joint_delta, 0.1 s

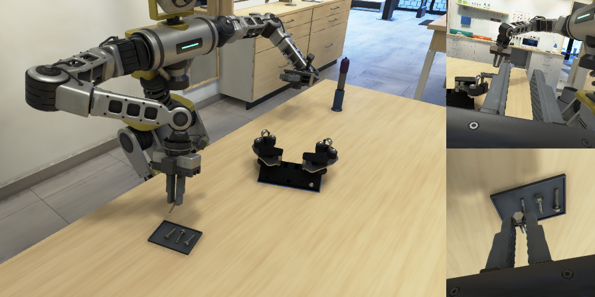R joints 101 69 -117 120 -112 82 -50, 390 -353 85, 14 -28 -95, 96 26 7, 13. L joints 43 88 -82 93 12 94 -131, 299 312 205, 0 -96 26, -100 -1 -4, 24. Torso joints 359. Base. Camera 919 -796 638, -55 66 -51, 77 64 0

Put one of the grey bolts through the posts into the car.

R486469550492569447563487 L500500500500500500501500
